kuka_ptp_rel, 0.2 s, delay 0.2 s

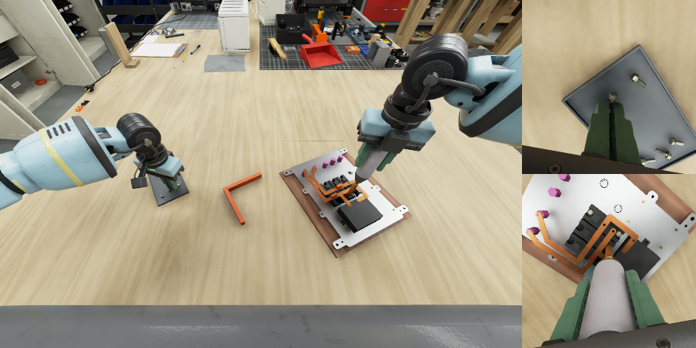R joints 120 51 -86 108 -87 95 72, 491 -249 185, 0 0 -100, -25 -97 0, 36. L joints 100 46 -85 92 -103 82 -151, 539 273 23, 0 0 -100, 30 95 0, 3. Torso joints 385. Base. Head 0 52. Camera 198 0 521, 61 0 -79, 0 -100 0

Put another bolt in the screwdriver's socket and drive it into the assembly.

R: GRIP(19.6)
L: PTP_REL {A1 0.04, A2 0.01, A3 0.03, A4 -0.01, A5 0.03, A6 0.06, A7 -0.03}
L: GRIP(0.0)
